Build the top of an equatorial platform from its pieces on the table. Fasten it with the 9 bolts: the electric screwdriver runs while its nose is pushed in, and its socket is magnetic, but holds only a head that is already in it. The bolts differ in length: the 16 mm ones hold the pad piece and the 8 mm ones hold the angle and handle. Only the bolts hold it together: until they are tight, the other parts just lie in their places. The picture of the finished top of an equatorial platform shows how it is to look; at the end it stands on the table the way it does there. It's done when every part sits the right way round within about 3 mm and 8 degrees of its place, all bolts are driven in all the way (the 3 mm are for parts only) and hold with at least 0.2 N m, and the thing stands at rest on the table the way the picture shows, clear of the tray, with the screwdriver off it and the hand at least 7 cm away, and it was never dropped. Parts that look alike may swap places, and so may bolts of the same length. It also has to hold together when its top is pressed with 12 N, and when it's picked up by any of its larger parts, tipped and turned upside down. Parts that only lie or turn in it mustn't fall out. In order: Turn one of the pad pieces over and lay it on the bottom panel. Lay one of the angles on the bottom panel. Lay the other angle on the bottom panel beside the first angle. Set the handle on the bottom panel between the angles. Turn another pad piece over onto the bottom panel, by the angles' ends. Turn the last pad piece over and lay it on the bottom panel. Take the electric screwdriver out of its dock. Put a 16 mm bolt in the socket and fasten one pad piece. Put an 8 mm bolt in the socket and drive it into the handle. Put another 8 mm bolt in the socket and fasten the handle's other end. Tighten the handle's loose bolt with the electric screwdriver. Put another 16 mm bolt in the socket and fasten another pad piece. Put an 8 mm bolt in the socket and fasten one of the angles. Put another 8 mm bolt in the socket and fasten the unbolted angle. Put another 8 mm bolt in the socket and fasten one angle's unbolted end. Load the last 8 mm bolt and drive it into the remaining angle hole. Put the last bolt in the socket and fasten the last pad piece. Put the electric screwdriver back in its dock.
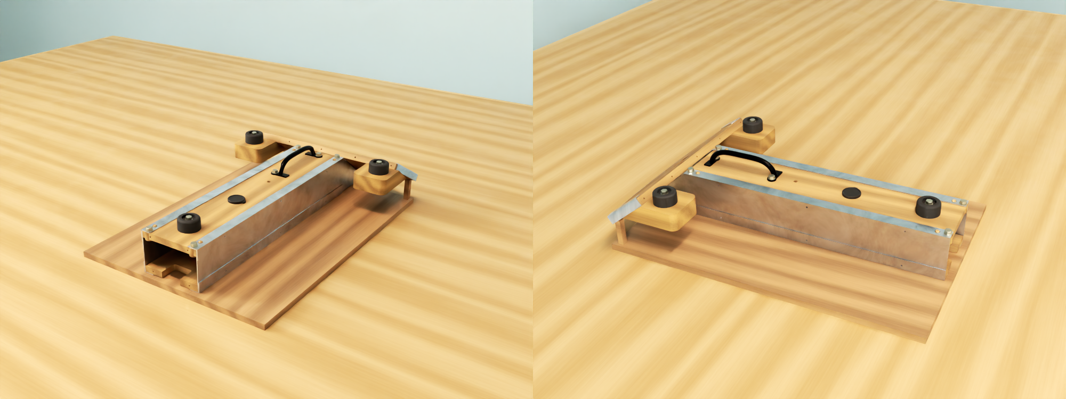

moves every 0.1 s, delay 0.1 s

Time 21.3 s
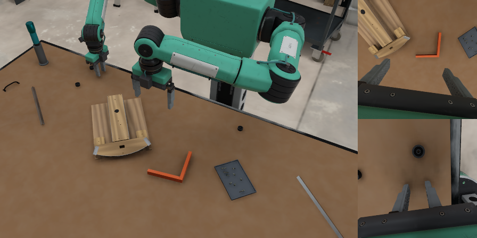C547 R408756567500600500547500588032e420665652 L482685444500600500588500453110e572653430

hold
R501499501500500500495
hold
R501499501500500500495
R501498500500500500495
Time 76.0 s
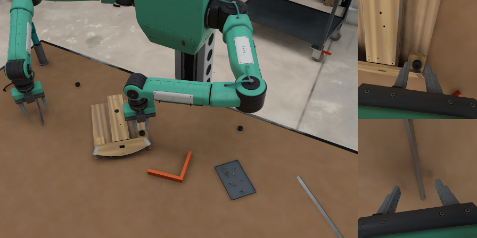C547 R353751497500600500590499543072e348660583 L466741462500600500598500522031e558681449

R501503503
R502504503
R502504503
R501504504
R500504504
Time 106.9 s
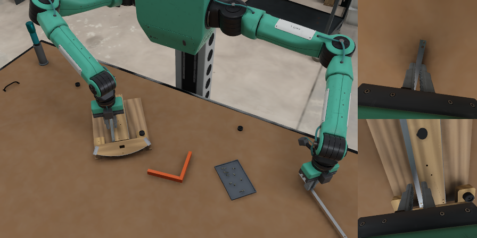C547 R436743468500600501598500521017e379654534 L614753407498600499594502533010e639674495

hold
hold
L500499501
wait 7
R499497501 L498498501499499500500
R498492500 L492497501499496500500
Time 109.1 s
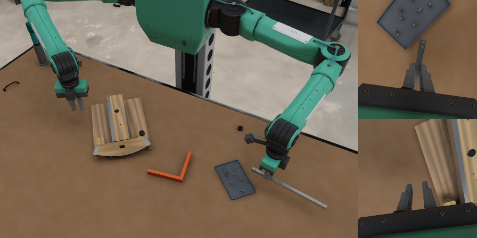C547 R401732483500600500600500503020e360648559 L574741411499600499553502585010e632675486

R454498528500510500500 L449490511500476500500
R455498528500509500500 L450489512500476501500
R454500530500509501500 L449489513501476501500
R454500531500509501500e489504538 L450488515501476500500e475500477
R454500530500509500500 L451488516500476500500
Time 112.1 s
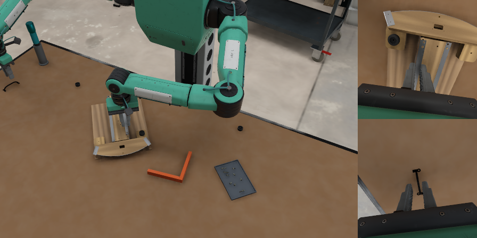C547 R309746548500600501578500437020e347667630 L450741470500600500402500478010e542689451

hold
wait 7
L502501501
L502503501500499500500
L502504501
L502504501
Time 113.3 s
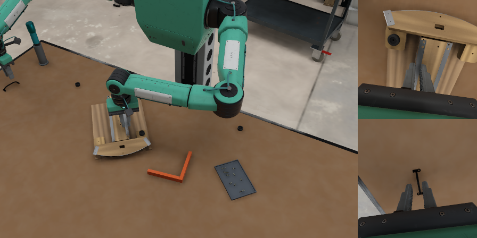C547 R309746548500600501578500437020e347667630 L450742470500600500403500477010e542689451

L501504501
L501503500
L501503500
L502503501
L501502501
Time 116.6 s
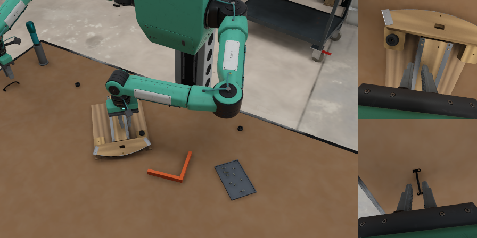C547 R309746548500600501578500437020e347667630 L450743470500600500403500477017e541690451

hold
hold
hold
hold
L501499500
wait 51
R502502501
R502507501499500500500e499498496
R502511502
R501511502
R501511502
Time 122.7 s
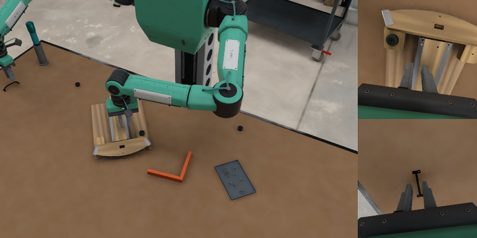C547 R309749548500600500578500437020e346666630 L450743470500600500403500477017e541689451

R502509501
R502507500
R502505500e499506497
R502504501
R501504501
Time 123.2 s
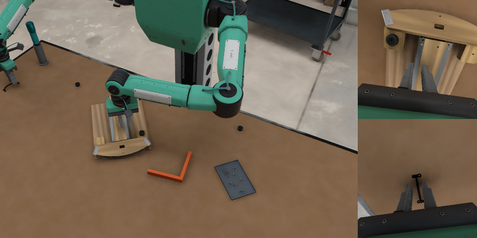C547 R309754548500600500578500437020e346668629 L450743470500600500403500477017e541689451

R501501500
R502501501
hold
hold
R501499500500501500493
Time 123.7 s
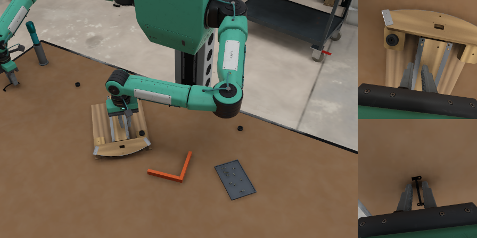C547 R310756549500600500578500437020e346669629 L450743470500600500403500477017e541690451

hold
R501498500500500500493
R501498500500499500495
R501498500500500500497
R501499501500500500497
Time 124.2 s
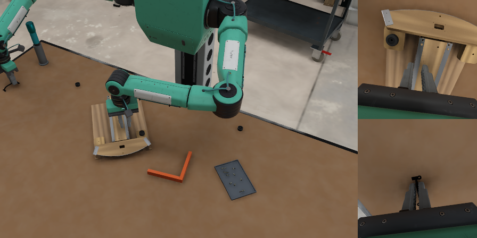C547 R310756549501600500578499437007e346669629 L450743470500600500403500477017e541690451

hold
hold
hold
R501499500500500501504
hold
hold
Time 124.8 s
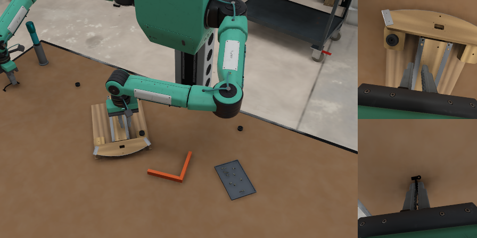C547 R310756549500600500578500437005e346669629 L450743470500600500403500477017e541690451

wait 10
R501495501 L501496499
R501489501 L500491498
R503481496 L505485493500502501500
R506474485 L514481487500506501500
R514471475 L528482484500511500515
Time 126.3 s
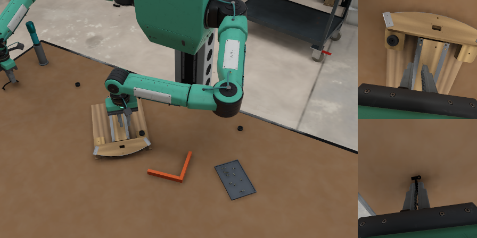C547 R310753548500600500578500437005e346668630 L450740468499600500402499479017e542688451

R526474468500499500500 L541485487500516500500
R536478466500496500500 L548489493500521500500
R540480467500494500500e497489476 L551493497500525500500
R541483468500493500500 L551495499500528500500
R542485470500492499500 L551496499500529500500
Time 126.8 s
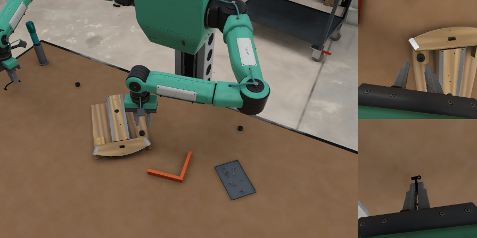C547 R324740532500600500581500441005e345664621 L471733462499600500401499511032e564683450

R543489471500491499500 L551498500500528499500
R543491471500490500500 L551500502500528499500
R544492472500490500500e501491470 L551501504501528500500
R545493472499491500500 L551501504501529500500e550494519
R546493472499491500500 L551502505500529500500
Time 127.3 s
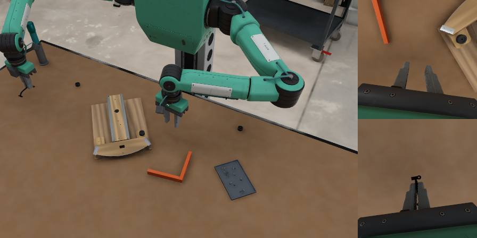C547 R346735516500600500590500456005e345660607 L498733463499600500420500560032e591682456

R546494472500490500500 L550502506500528500500
R547495472500490500500 L550505507500528499500
R547495474500491499500e507493461 L549505507500528499500
R547495475500491499500 L548506508500528500500
R547496475500491500500 L548508509500529500500
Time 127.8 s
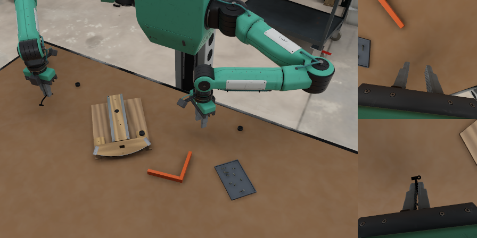C547 R371732501500600500596500472005e347656589 L525735465500600500461500592032e618678472

R547497475500491500500 L549510509500529500500
R546497474499490500500e515495459 L549510510500528500500
R546498475499490500500 L548512512500528499500
R546499475499491500500 L544514514500527499500
R546500476500491499500 L537515516500524500500
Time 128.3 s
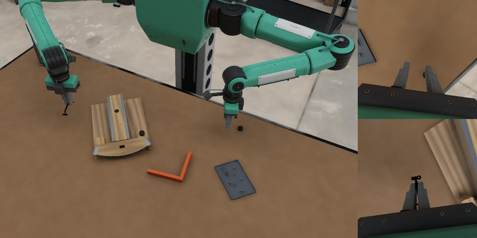C547 R396730487500600500599500490005e354653567 L551740470500600499514501599032e640672496

R547500477500490499500e524499461 L528514515500520500500
R548501478500490500500 L519513513500515500500
R549502480499491500500 L511510510500510500500
R547504482499491500500 L505505507500506500500
R545508485499491500500 L502502504
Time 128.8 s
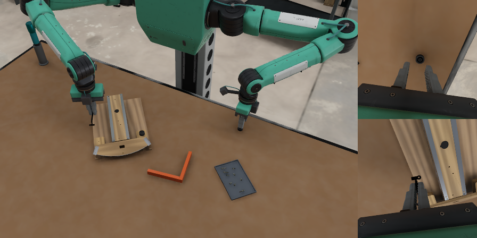C547 R422731474500600501600500507005e368653546 L565748477500600499545501589032e647668512

R540510489500492499500
R533511495500494499500
R523510500499495500500 L499498501
R514509505499497500500
R507506506500498499500
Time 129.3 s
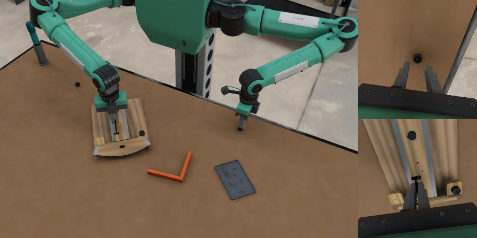C547 R442737469500600500598500520005e379657533 L566749478500600500547501588032e648667513

hold
R500500501500500500500
hold
hold
hold
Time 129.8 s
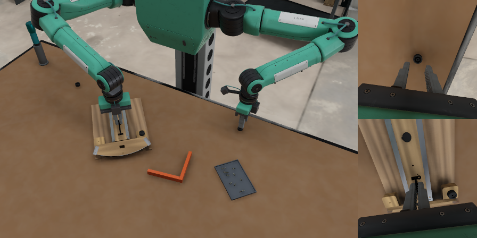C547 R444739470500600500598500522005e379658532 L565749478500600499547501588032e648667513

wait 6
R499500501499500500500
R499502501498500500500
R499504501498500499500
R499505501498501499500e500500500
R499504500
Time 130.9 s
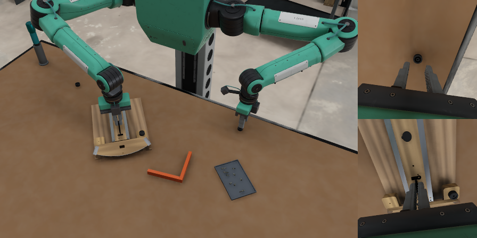C547 R443740470501600498598499522005e379659533 L565749478500600499547501588032e648667513

R500503501499500500500
R500504501499500500500
R499504501
R499504502
R499503502
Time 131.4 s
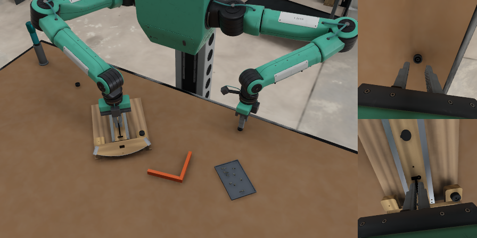C547 R443743469501600497598500521005e379659533 L565749478500600499547501588032e648667513

R500502501
hold
R500501501
R499499501
hold
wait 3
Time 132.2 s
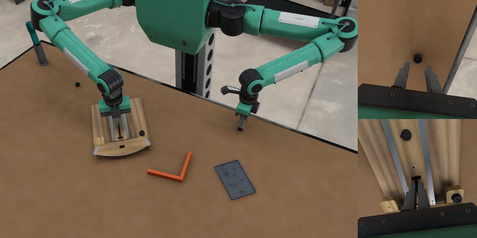C547 R443744469501600497598500521005e379660533 L565749478500600500547501588032e648667513

hold
R500499501500500500514
R500499501500500500510
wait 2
R500498502
R500494501
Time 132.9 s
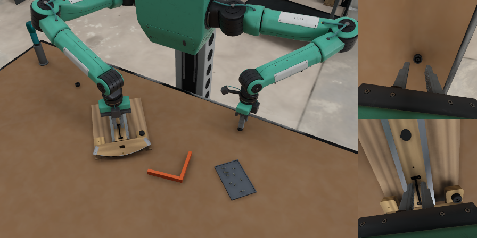C547 R443744469501600497598500521015e379660533 L565749478500600499547501588032e648667513

R500491501
R500491501
R500493501
hold
hold
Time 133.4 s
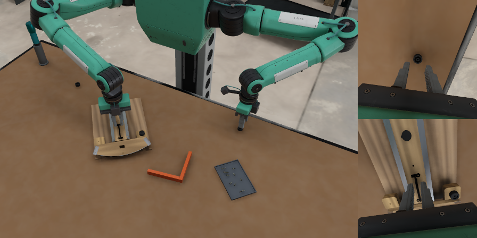C547 R443740469501600497598500521015e379658533 L565749478500600499547501588032e648667513

hold
R500499501
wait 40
L499500501
L498504502
L497509503
L497511502
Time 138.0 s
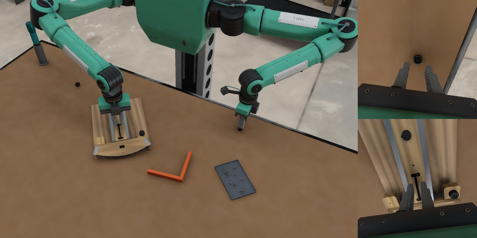C547 R443740469501600497598500521015e379658533 L565750478500600500547501588032e647668512

L498510501
L499509501
L500507502
L500505502
L500504501
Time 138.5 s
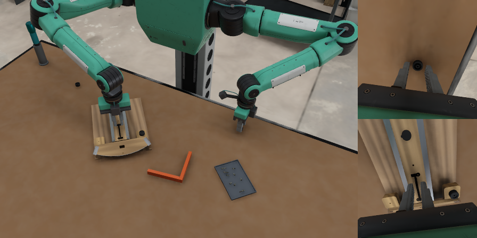C547 R443740469501600497598500521015e379658533 L564755478500600500547500588032e646669509

hold
L499501501
L499500501500500500495
hold
L500499501500500500495
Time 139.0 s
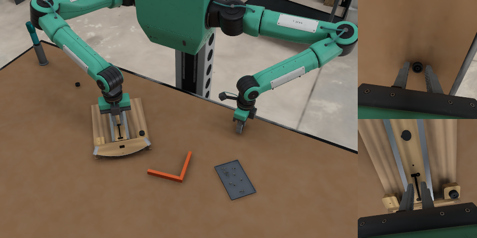C547 R443740469501600497598500521015e379658533 L564757478500600500547501588027e646669509

hold
L500499502500500500495
hold
hold
hold
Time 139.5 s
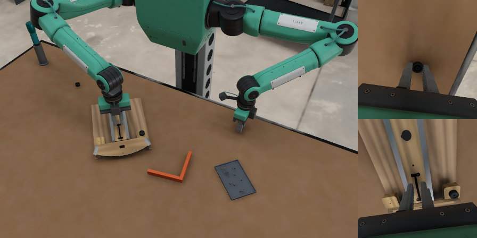C547 R443740469501600497598500521015e379658533 L564757478499600500547500588020e646669509

L500499501500500500495
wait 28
Re496518501
Re492534503
Re492540503
Re495539503 Le499499497
Re498540503
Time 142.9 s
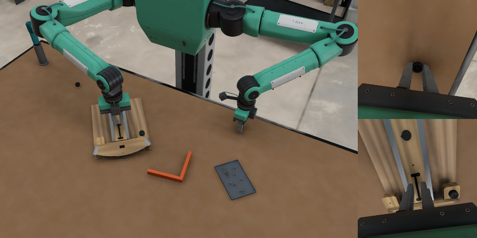C547 R443740469501600497598500521015e376669534 L564757478500600500547500588020e646669509

Re500541503
Re503539503
Re503529502
hold
hold
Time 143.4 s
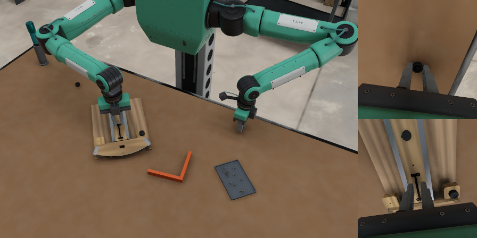C547 R443740469501600497598500521015e376688536 L564757478500600500547500588020e646669509

hold
hold
hold
R499498501 L499497501
R499493501 L499491501
R500487501499499499500 L498482499500500501500
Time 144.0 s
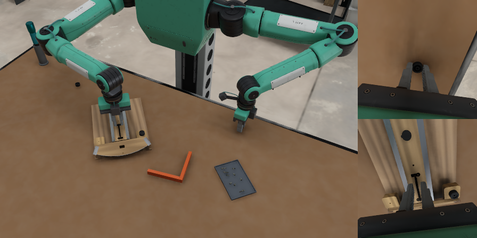C547 R443740469501600497598500521015e376689536 L564757478500600500547500588020e646670509

R501479500497497496500 L494473496502500504500
R501472499495495492518 L487465493504500508500
R500466498492491487500 L479459490507500513500
R500462497488488482500 L472457490510500518500
R499461497484485478500 L465456490512500522500
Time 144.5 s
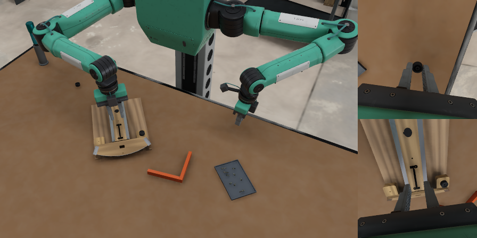C547 R444728468513599490595491529033e372686540 L559742475488599506547501588020e647669512

R497461498481484477500 L461457490512500524500
R495460499479485477500 L459459490512500524500
R494460500478485477500 L458461490512500523500
R493460500476486477500 L456463490512500522500
R492459499474488478500 L454466491511500521500
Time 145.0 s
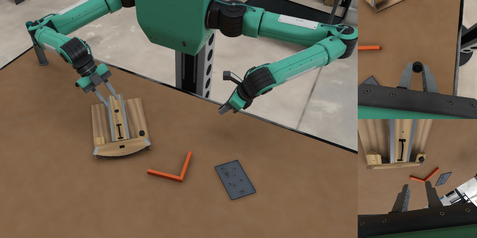C547 R442707467555577469574472561033e361694556 L539719469450583526547501588020e645671506

R491458500473490479500 L454468492511500521500e483503471
R490459501473491480500 L454469492510500519500
R488460503473493481500 L453471492509499518500
R488463505475495482500 L452473492509499517500
R490469506478497484500 L451473493508500516500e473506467
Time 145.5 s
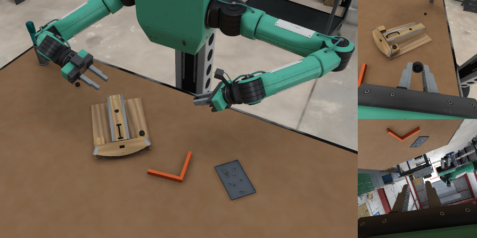C547 R437685467583531455552485584033e360710569 L514703464425553540547501588020e635674490

R493476505483498488500 L450474494507500514500
R496483505488499491500 L451475495507499513500
R499489504492499494500 L452477495507499512500
R501494503 L451478494506500512500e463509470
Re503505497 L449478495505500511500
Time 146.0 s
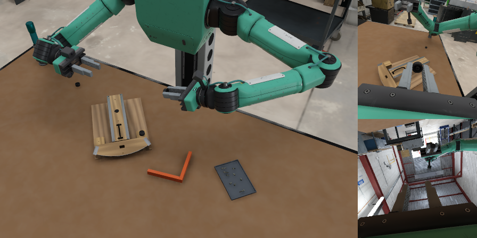C547 R433674469588501453547499588033e365722572 L488689460415526545547500588020e620678474

L449480497504499509500e459510473
L450482498504499508500
L451482500503499507500
L452484504503500506500
L454484508503500505500e459504483
